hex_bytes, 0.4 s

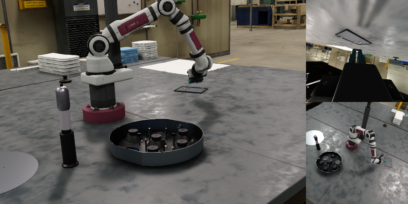R 171 368 1667, -12 50 86, -97 11 -20, 6. Camera 435, -1 27 96, 100 5 0

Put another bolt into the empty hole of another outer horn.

9FF92F4338579D96CBF4A
